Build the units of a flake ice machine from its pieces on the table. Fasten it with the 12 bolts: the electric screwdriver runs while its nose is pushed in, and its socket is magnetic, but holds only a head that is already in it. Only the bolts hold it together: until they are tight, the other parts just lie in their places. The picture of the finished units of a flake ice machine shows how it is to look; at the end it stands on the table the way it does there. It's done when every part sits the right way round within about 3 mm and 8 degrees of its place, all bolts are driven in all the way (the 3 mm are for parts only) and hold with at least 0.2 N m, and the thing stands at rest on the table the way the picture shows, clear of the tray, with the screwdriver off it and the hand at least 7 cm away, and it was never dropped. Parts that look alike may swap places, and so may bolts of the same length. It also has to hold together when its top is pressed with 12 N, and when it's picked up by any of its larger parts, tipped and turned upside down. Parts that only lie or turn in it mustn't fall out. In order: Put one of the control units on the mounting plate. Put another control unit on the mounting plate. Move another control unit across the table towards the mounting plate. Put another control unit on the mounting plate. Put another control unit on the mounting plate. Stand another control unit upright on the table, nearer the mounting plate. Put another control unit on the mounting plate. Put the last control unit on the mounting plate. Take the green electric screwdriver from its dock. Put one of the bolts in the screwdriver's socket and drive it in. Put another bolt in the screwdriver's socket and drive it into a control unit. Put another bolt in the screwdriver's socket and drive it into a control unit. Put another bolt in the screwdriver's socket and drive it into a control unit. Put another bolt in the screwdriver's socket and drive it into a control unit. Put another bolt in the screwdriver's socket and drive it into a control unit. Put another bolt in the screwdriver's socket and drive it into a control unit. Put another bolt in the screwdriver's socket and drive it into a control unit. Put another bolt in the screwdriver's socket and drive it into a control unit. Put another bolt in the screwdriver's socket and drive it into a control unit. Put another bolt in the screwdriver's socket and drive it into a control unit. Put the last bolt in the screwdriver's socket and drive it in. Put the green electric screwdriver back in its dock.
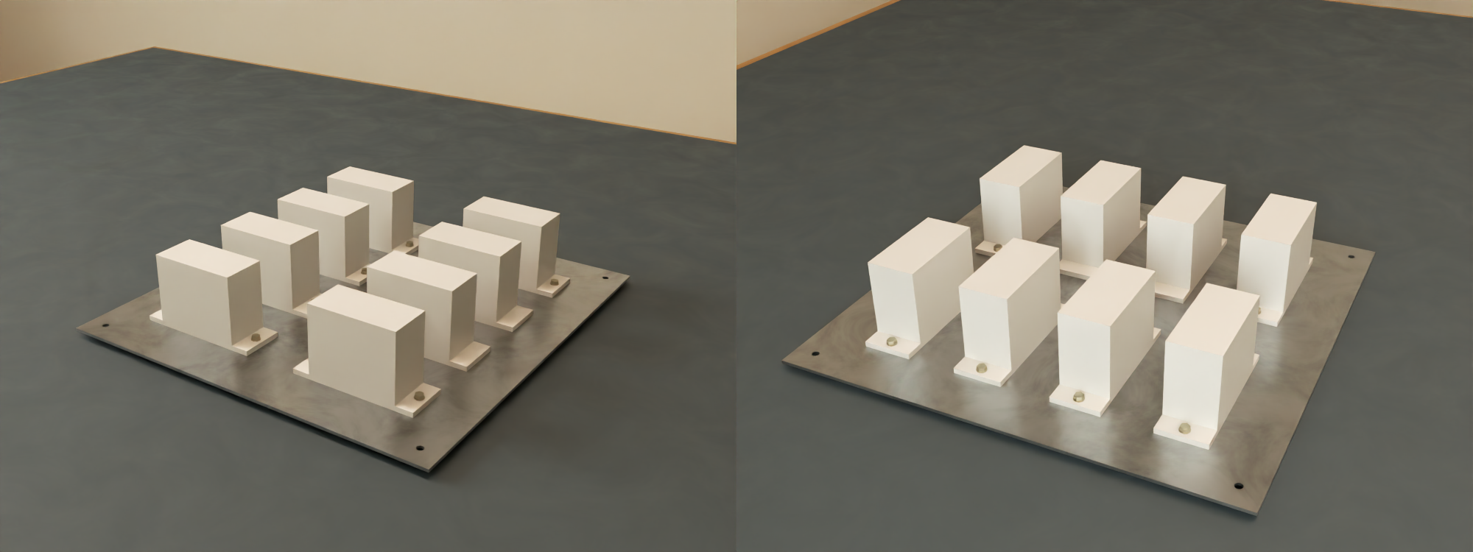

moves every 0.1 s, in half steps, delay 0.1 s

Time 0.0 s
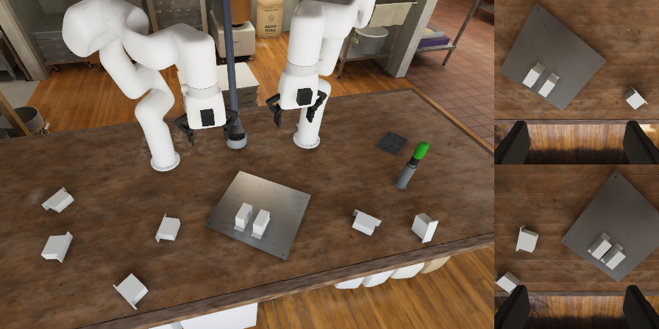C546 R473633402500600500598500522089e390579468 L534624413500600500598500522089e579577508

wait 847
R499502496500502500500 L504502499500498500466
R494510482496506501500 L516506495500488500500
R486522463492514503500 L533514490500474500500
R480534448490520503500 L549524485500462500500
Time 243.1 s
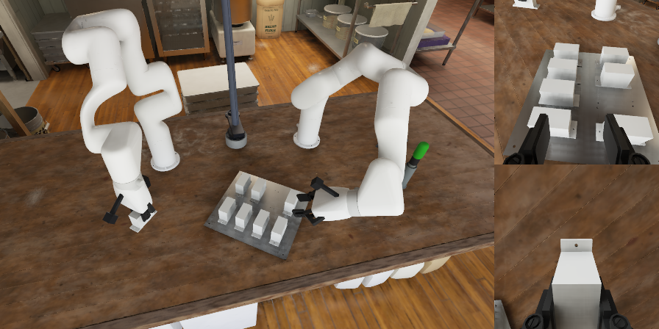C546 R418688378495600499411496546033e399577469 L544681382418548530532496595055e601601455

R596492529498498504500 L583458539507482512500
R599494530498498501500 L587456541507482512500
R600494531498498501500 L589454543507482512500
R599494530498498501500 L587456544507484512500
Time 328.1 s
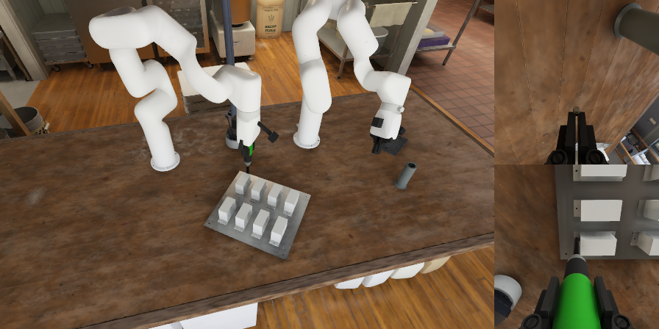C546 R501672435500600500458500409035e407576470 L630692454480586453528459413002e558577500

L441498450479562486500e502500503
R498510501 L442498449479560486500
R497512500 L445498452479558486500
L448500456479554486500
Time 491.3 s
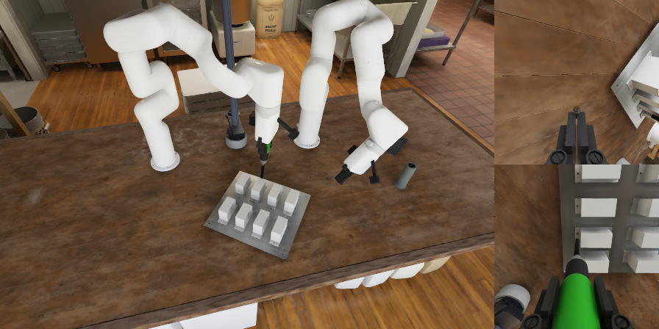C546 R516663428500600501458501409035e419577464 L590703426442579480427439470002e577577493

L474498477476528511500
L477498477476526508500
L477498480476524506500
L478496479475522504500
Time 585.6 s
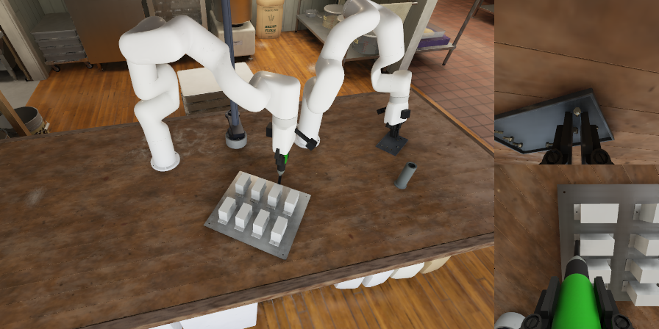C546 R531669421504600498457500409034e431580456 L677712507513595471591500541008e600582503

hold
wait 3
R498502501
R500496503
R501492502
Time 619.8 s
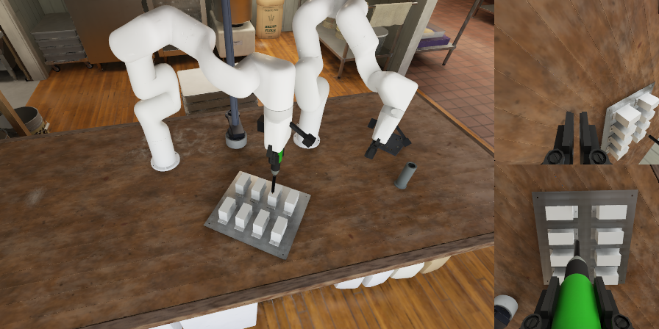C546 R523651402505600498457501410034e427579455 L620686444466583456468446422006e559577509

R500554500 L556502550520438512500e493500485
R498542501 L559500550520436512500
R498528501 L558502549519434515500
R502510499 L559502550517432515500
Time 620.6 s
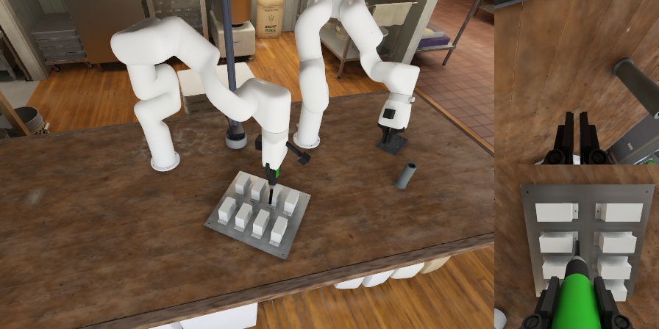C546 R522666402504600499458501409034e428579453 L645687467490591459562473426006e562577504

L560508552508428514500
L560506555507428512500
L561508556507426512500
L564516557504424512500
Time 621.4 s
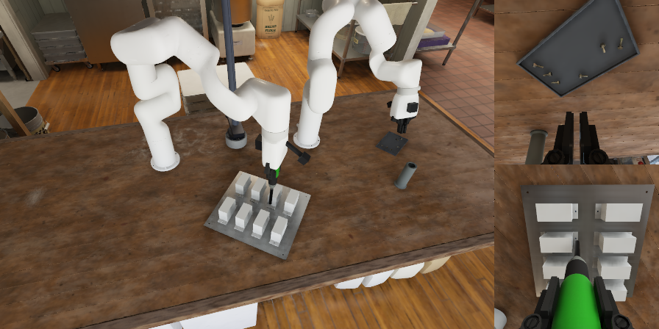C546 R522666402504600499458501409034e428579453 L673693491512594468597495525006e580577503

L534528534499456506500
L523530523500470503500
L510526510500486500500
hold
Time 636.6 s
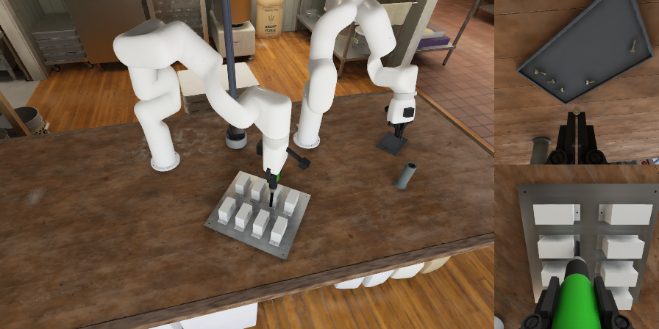C546 R523672402504600499458501409034e430580452 L667697487510593466599492509002e580577502

L434486445495574486500e452498494
L436490443492574486500
R497512500 L433490440491576485500
L435490442489572486500
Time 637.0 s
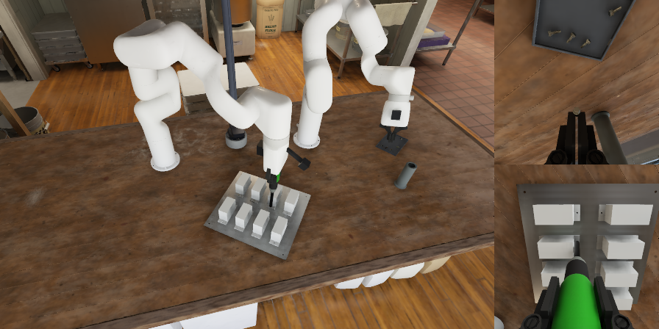C546 R523672402504600499458501409034e431580451 L653693475499591459587481455002e569576502

L436494443489572486500
R498512501 L437496445486572485500
L436496443485572484500
L436496446482568483500
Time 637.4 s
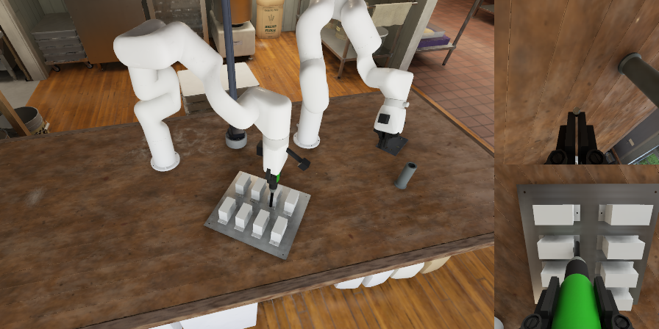C546 R523672402504600499458501409034e430580451 L639692462487588455549467419002e562577503

L437496445482566483500
L440498448481564485500
L441498450479562486500e497500502
L439498451479560486500
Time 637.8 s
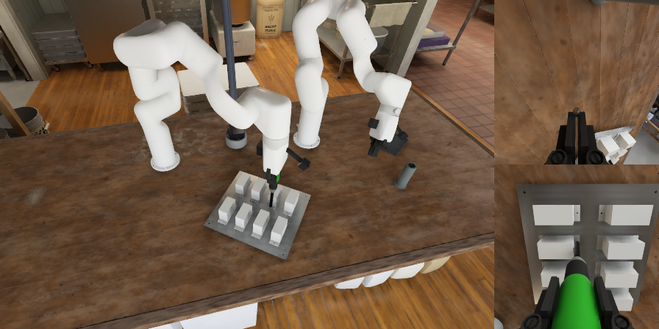C546 R523672402504600499458501409034e430580452 L625691451474585453500452412002e559577506

L443498453479556486500
R497512500 L445500452479556486500
L448500456477552487500
R498512501 L448502459476552488500
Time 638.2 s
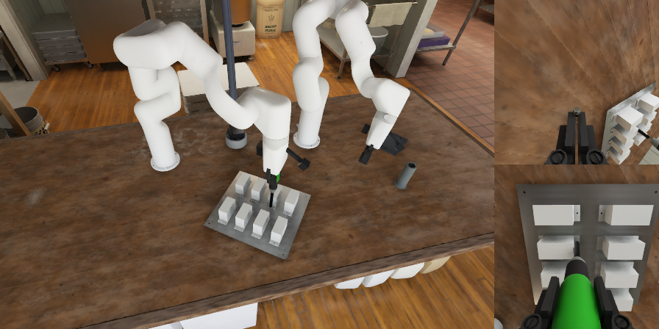C546 R523672402504600499458501409034e430580452 L613691440463581454459442430002e560577506

R498514501 L451502460476548488500
L450500458475548491500
L453498458475546491500
L451502460476546488500
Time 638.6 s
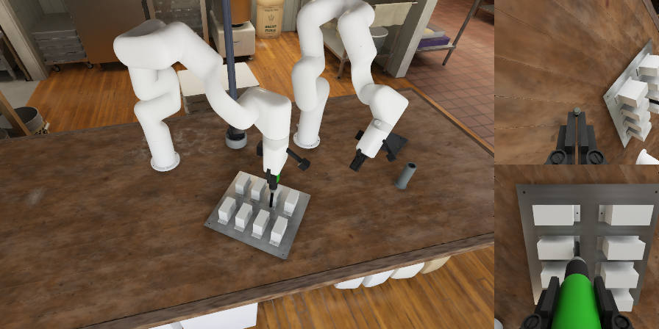C546 R523672402504600499458501409034e430580452 L602691431452576456433436462002e564577506

L454504460476544488500
L453504458473544491500
L455502462471542492500
R497512500 L454500460469544493500
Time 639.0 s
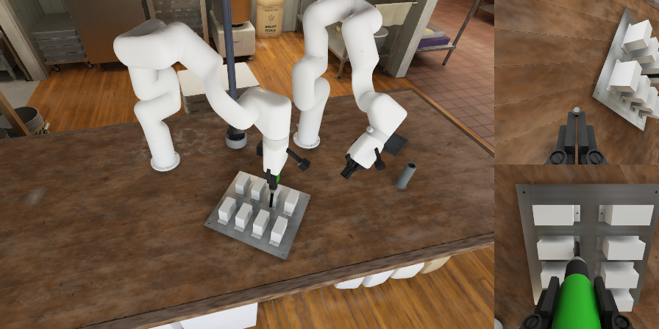C546 R523673402504600499458501409034e430580452 L591692422444572459421438499002e569576502

L453500458469544493500
R497514500 L448504456468546492500
L444506454465546491500
L444506454464546493500
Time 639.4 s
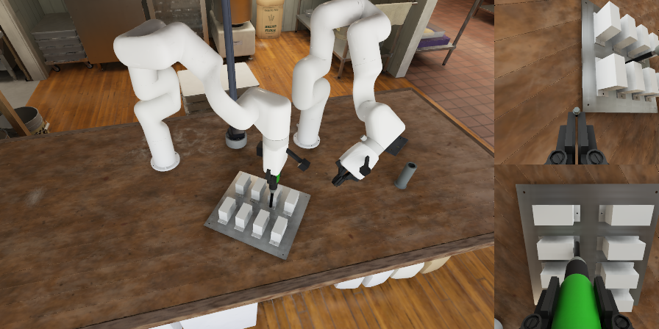C546 R523673402504600499458501409034e430580451 L580692412435566464425448541002e575576496

L444508454461548495500
R498514501 L442508451458550497500
L442512451458548497500
R497514500 L442514451456546496500
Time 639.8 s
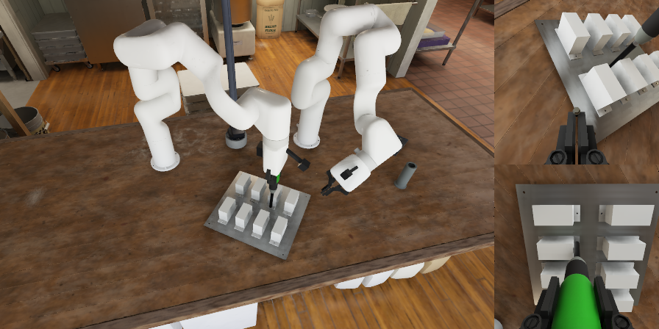C546 R523673402504600499458501409034e431580451 L568694402425559471446469578002e581579485

L447514458459540499500
L456510463466534501500e533524457
L469508473474526502500
R497514500 L477504480481520502500
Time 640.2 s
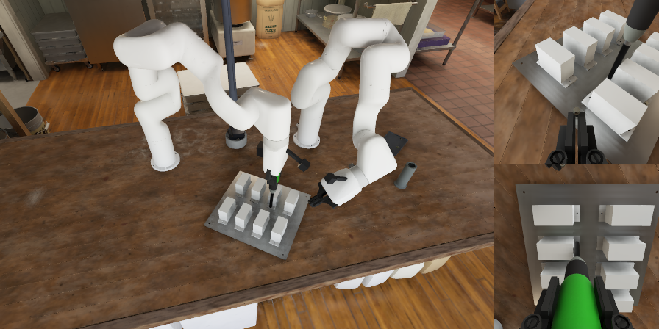C546 R523673402504600499458501409034e431580451 L557697393417552479471494596002e588584474

L487502490491510502500
hold
hold
R497514502 L501502502500500500500
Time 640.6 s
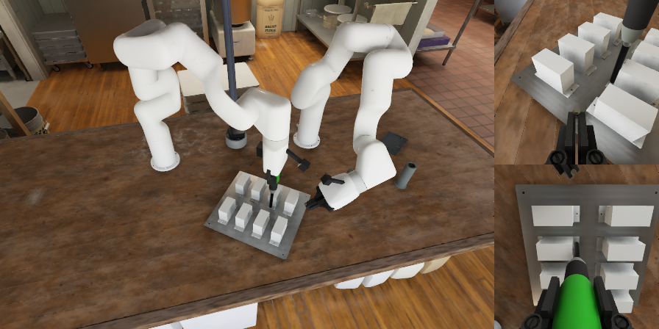C546 R523673402505600499458501409034e430580451 L555697391416550481478500598002e591586470

hold
hold
hold
hold
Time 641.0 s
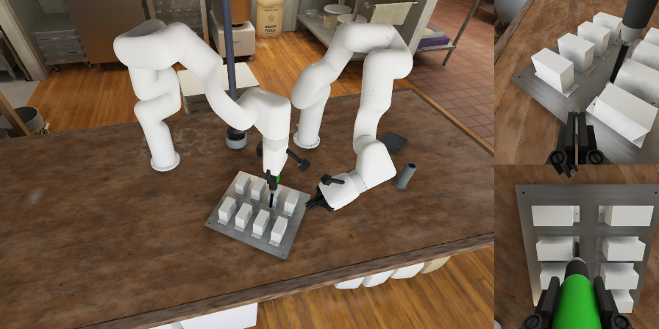C546 R523673402505600498458501409034e430580451 L555697391415550481478500598002e591586470

hold
R497510502
R497506502
R497502502
R498500501
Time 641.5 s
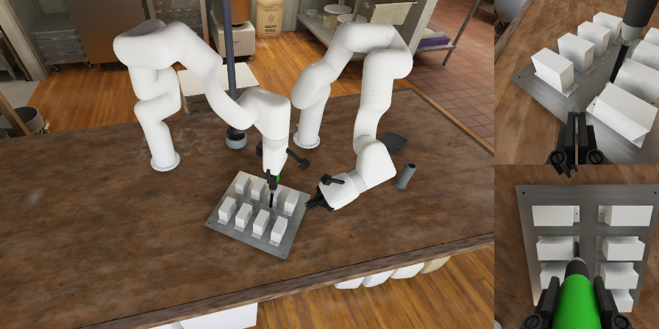C546 R523673402505600498458500409034e430580452 L555697391416550481478500598002e591586470

R498498501
R498496501
R498494501
hold
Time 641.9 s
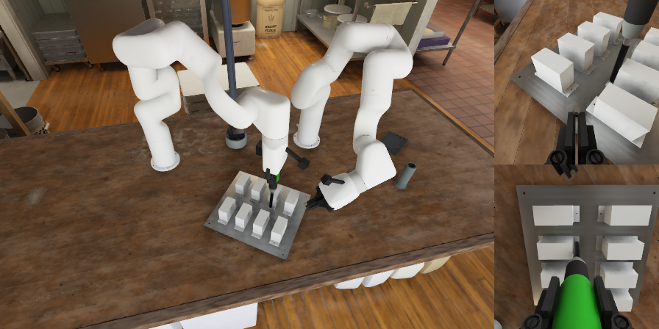C546 R523672402505600498458500409034e430580452 L555697391416550481478500598002e591586470

hold
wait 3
R500488500
R500478500
R500470500
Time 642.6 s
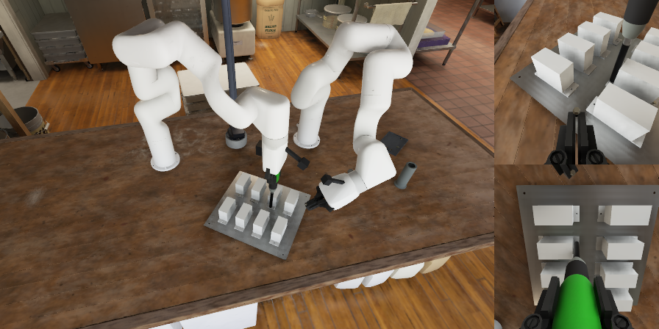C546 R523672402505600498458501409034e430580452 L555697391416550481478500598002e591586470

R502472499
R500478500
R502478499
R502484499
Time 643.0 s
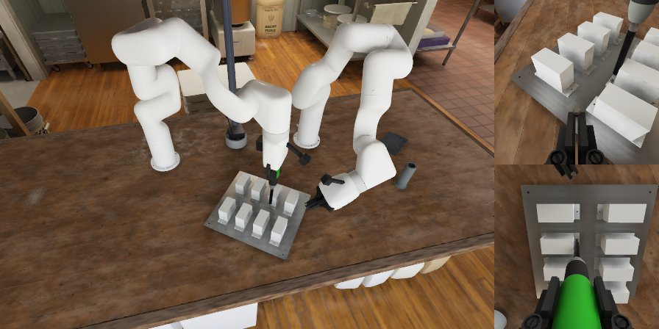C546 R523667402504600499458501409034e429580453 L555697391416550481478500598002e591586470

R500490500
hold
hold
hold
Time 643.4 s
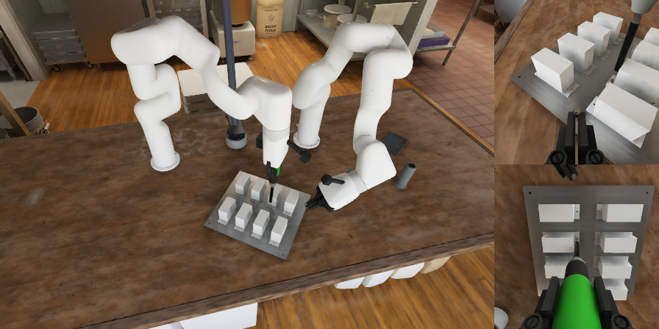C546 R523665402504600499458501409034e429579453 L555697391416550481478500598002e591586470

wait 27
R502486499
R500464497
R500436497
R500416497
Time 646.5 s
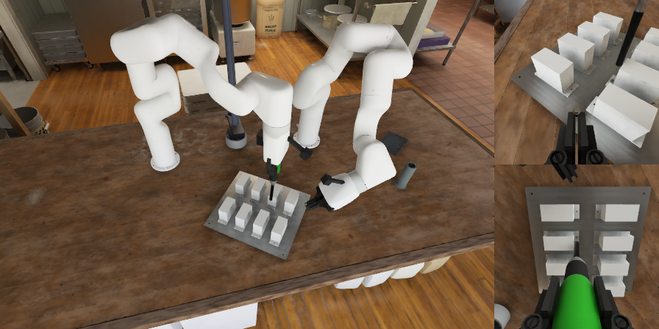C546 R523659402504600499458501409034e428579454 L555697391416550481478500598002e591586470

R508420494500510500500
R520440487500522500500
R529468488500530500500
R531488488500534500500
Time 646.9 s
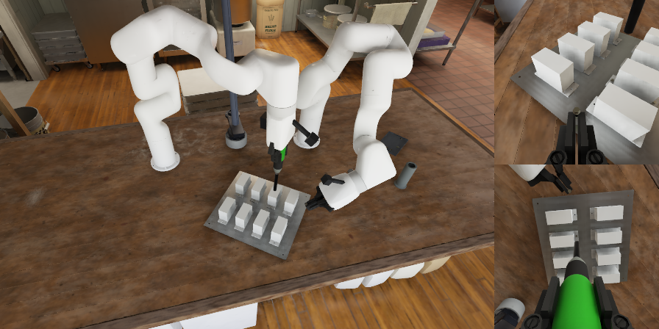C546 R526645400505600498448501414034e428579454 L555697391416550481478500598002e591586470

R533498490500536500500
R533502487500536500500
R536500487500534500500
R533500487500534500500
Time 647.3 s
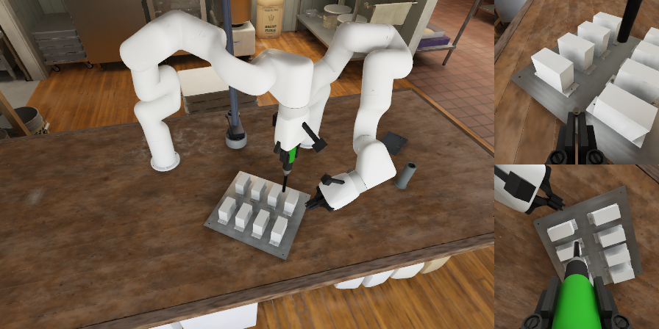C546 R533644398504600497427501432034e434582449 L555697391416550481478500598002e591586470

R530498487499534498500
R531498488497534500500
R533498487498534501500
R534500489500534500500
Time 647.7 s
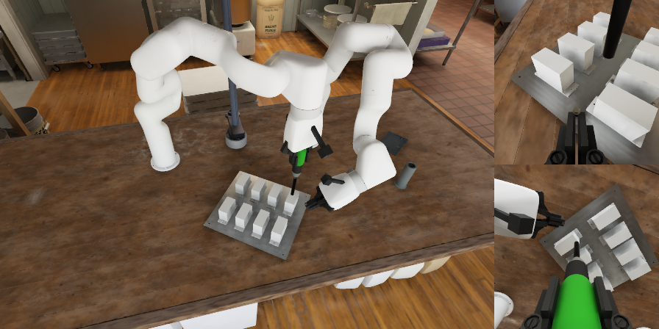C546 R540644395503600495412500453034e441586445 L555697391416550481478500598002e591586470

R532500485500536500500
R531498488499532498500
R527500489499528498500
R523498490500526500500
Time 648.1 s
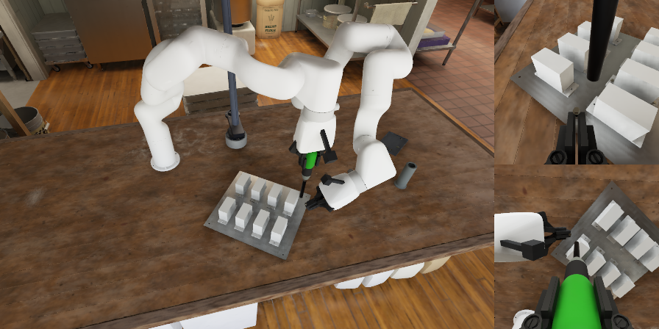C546 R547645392502600495403500477034e449592442 L555697391416550481478500598002e591586470

R518500491500520500500
R516500495498514501500
R511498494498510501500
hold
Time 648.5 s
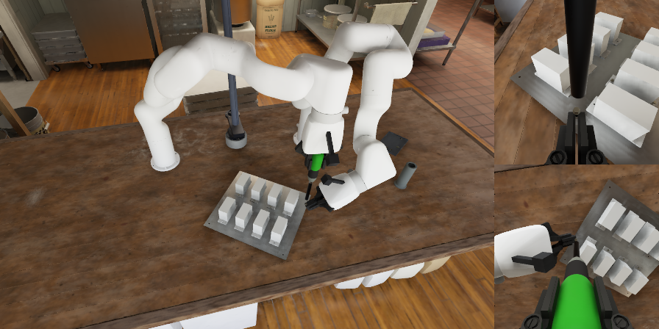C546 R551645390500600494400500491034e455597440 L555697391416550481478500598002e591586470

hold
hold
hold
hold
R500498500
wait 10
R500504500500502500500
R501512502
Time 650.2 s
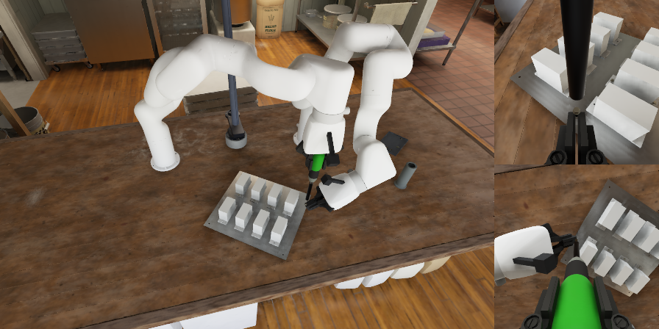C546 R551645390500600494400500492034e456598440 L555697391416550481478500598002e591586470

R501518502500502500500
R500520500
R499516498
R499512498
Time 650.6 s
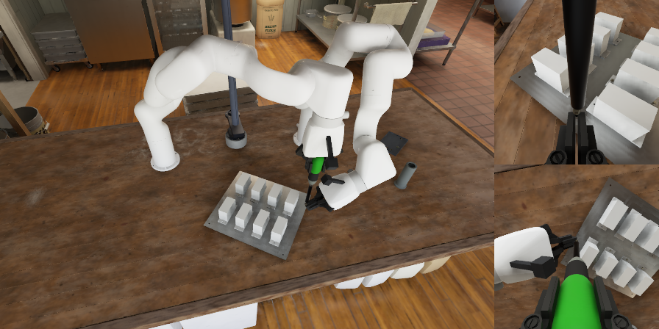C546 R551649391500600494400500493034e455597440 L555697391416550481478500598002e591586470

R500508500 L500498500
R501506502
R502506499
hold
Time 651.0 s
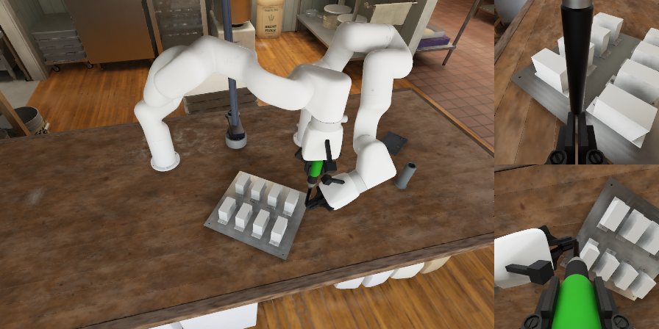C546 R551651390500600494400500493034e455597440 L555697391416550481478500598002e591586471

R503502500
R502500503
R501500504
R495500504
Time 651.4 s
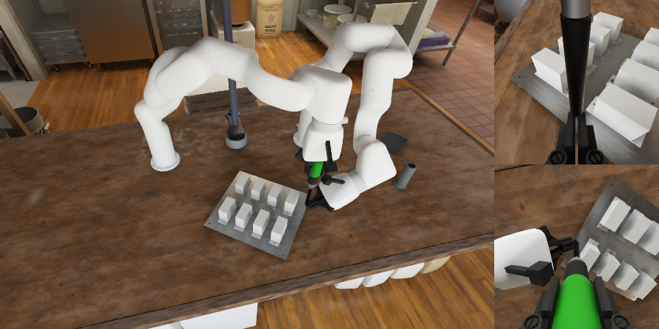C546 R551652390500600494400499493034e455597440 L555697391416550481478500598002e591586471

R494500499
R496500495
R499502496500490500500
R502502499500482500500
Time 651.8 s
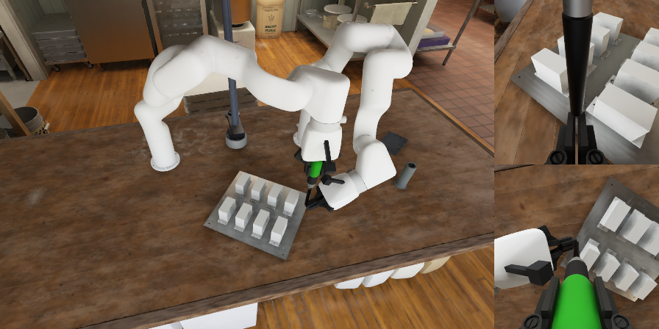C546 R551652390501600494400500493034e454596440 L555697391416550481478500598002e591586471

R501502502500498500500
R501502502500522500500
R501502502500524500500
hold
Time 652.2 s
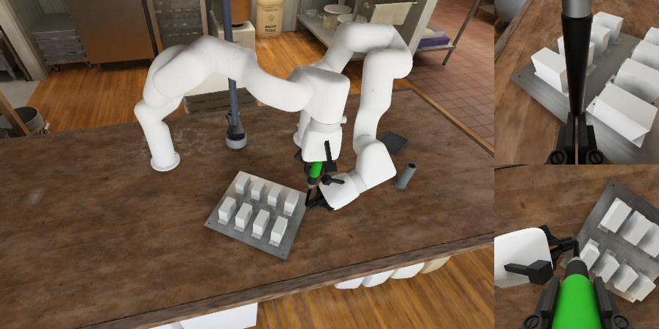C546 R551652390501600494400500494034e454596440 L555697391416550481478500598002e591586471

hold
hold
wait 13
L500498500500500500514
L500498500500500500503
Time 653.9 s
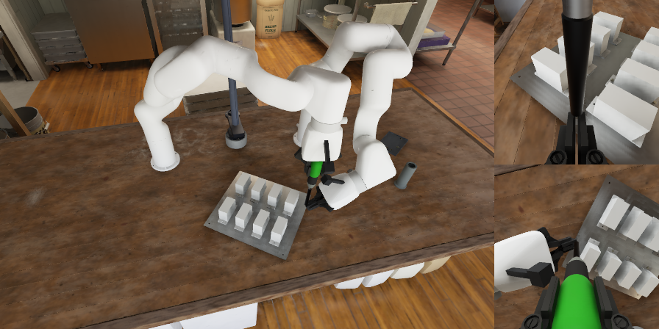C546 R551652391500600494400500498034e455597440 L555697391416550481478500598002e591586471

L506498501
L523500507
R503492500 L547500514500494497500
R500472497 L565502528505478486500
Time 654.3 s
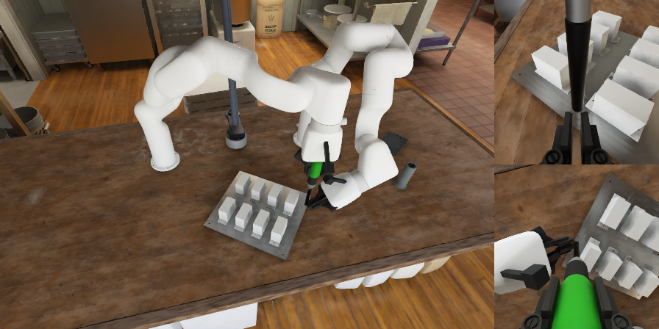C546 R551653391500600494400500498034e455597440 L558697392416551481477500597008e591586471

R500456500500496500500 L566504540508464478500
R499454508500486500500 L563504542514452472500
R496472518500478500500 L559504543518446468500
R496486524500472500500 L553504545521446468500
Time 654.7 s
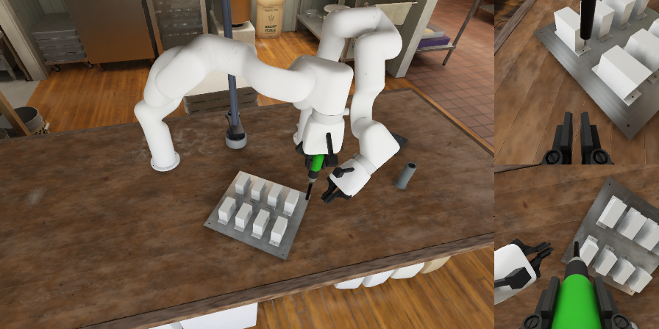C546 R551645392500600495400500491034e455597440 L572698400434566463450499587008e583580483

R496490524499468498500 L555504548524444469500
R494498522500468500500 L554504547526444472500
R496498524500468500500 L554504547529444475500
R497496525500468500500 L555504548530444480500
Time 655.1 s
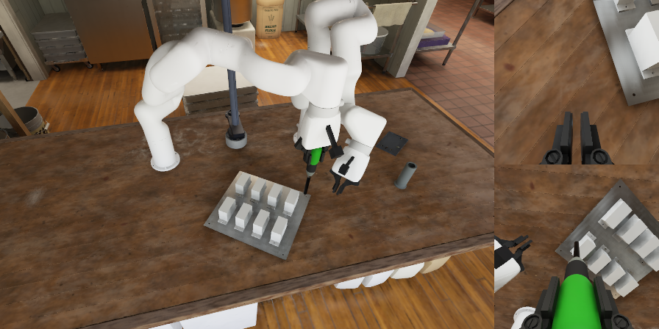C546 R550644397502600495405500468034e452593442 L585698411468584457419499559008e568576499

R497498525500468500500 L557502547531444484500
R496498524500468500500 L558502549530442490500
R494498525500468500500 L558500551529442492500e447510510
R494496525500470500500 L558500551529442495500
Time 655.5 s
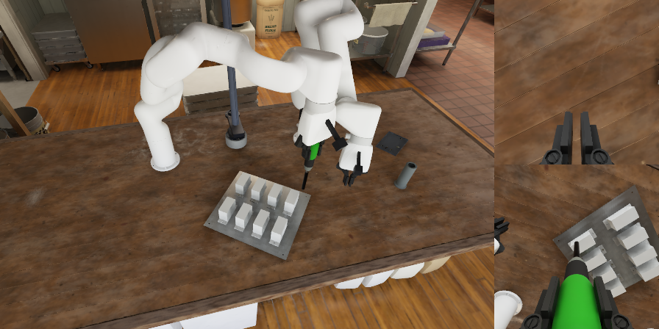C546 R549644402503600495416500445034e448590444 L597699421493595469402498519008e559577506

R496498524500470500500 L558500551530440497500
R497498522500468500500 L553500552530440502500
R496498524500466500500 L553498552529440505500
R494498525500468500500 L556500556526440508500
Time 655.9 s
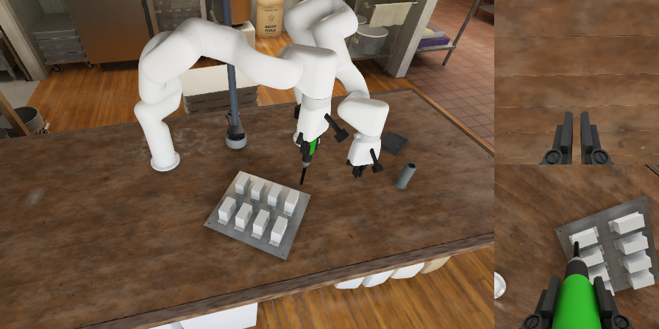C546 R548644408504600496432500427034e445588446 L609699433502599489403499474008e551579504

R494502522501468502500 L556500556523438510500
R496508524500468500500 L556500553519438511500e530494464
R496522524500472500500 L560496552514438512500
R498548517500480500500 L562498553514438515500
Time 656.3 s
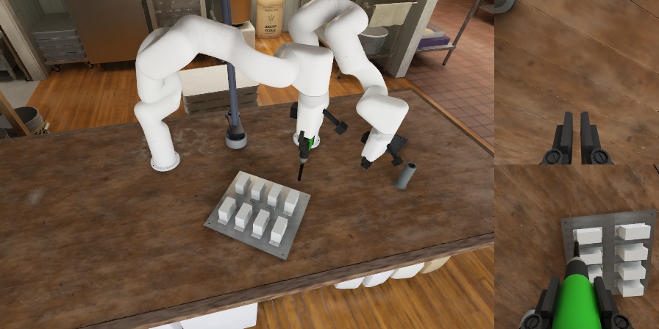C546 R547646413505600497452500412034e442586448 L622699445495600505426500433008e554578496

R498566507500490500500 L562500553511438514500
R498570504 L563500555509436515500
R500558503 L560498555508436514500
R500542500 L559498553505436514500
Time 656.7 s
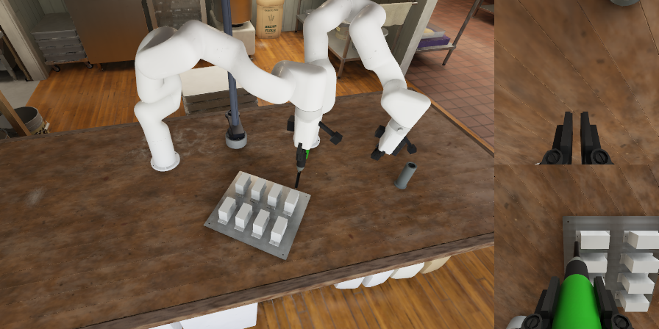C546 R547659415505600498458500409034e442585448 L635699457481598506466499406008e569577494

R500530497 L560498552503436510500
R500514497 L562498553501436507500
L564498554499436506500
L562500553499438506500
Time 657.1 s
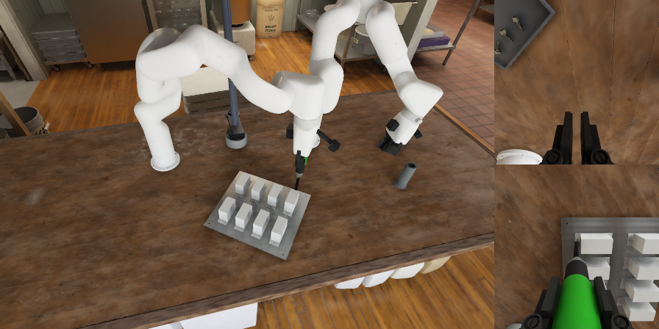C546 R546665414505600497458500409034e442586447 L648698469473596496514500401008e581577497

L560500547499440506500
L549502540498450504500
L540506535497458502500
L526514523498472501500
